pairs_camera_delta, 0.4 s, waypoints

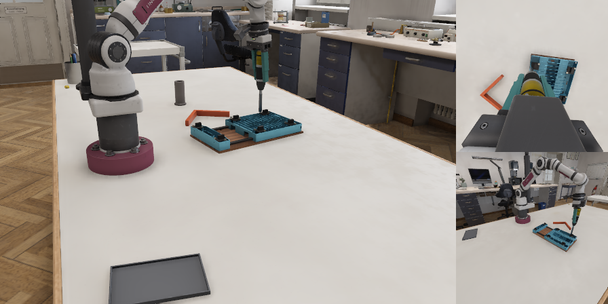R 109 -246 1316, 10 89 44, 57 31 -76, 33. Camera 1186, 0 -93 -38

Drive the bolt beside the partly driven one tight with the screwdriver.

position x=+0 y=+4 z=+2 rotation rx=-0.1 ry=-0.3 rz=+0.1 grip=-33
